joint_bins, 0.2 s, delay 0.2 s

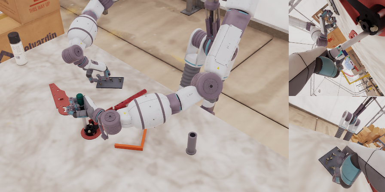R joints 50 52 -58 91 -87 96 62, 500 -326 794, 0 0 -100, -86 51 0, 5, tips 24 40 133, 26 76 135, 9 54 92. L joints 54 11 -45 56 -47 53 -8, 833 -150 942, 73 -69 3, 69 72 -5, 0, tips 47 -77 128, 29 -52 80, 7 -50 80. Torso joints 546. Base. Camera 1337 900 1970, -52 -54 -66, -70 71 -3

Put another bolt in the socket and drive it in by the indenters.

126 127 127 125 126 126 125 11 128 128 128 128 128 128 128 128 128 129 130 127 134 127 125 133 0 128 128 128 128 128 128 128 128 128 128 128 128 128
